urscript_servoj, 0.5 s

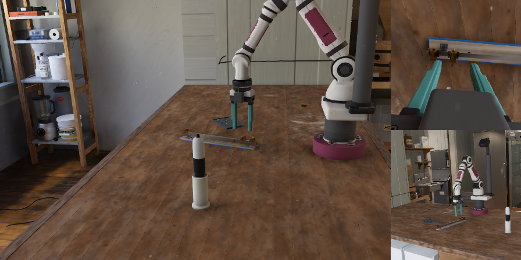R joints 5 28 122 -8 35 -88, 333 -30 72, 0 1 -100, 96 -30 0, 47. Camera 206 1356 516, 20 -93 -31, -98 -20 -4
servoj([0.0944, 0.4863, 2.1230, -0.1451, 0.6169, -1.5378])
rq_move(106)

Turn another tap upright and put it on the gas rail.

servoj([0.4286, 0.5596, 1.9278, -0.1569, 0.8246, -1.7989])
